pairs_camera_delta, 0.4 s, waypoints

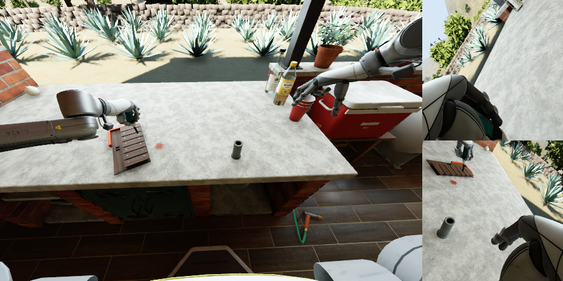R 357 -114 486, 0 70 72, -79 -44 43, 104, tips 9 -10 133, 26 112 135, 7 112 136, -11 43 71. L -364 -91 648, -18 42 89, -52 73 -45, 22, tips 16 -32 133, 25 -65 134, 7 -75 136, -11 -65 131. Base. Camera 552, 0 -69 -72

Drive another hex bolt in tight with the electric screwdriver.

R: position x=+0 y=+0 z=+0 rotation rx=+0.0 ry=-0.1 rz=+0.1 grip=-1 thumb thumb_x=+0 thumb_y=+0 thumb_z=+1 index index_x=+0 index_y=+0 index_z=+0 middle middle_x=+0 middle_y=+0 middle_z=+0 ring ring_x=+0 ring_y=+0 ring_z=-1 | L: position x=-1 y=-11 z=-9 rotation rx=-10.6 ry=+5.5 rz=-5.2 grip=-15 thumb thumb_x=-3 thumb_y=-25 thumb_z=-9 index index_x=-1 index_y=+5 index_z=-2 middle middle_x=-1 middle_y=+16 middle_z=-6 ring ring_x=+0 ring_y=+5 ring_z=-2 | base forward=+0 left=+0 turn_left=+0.0
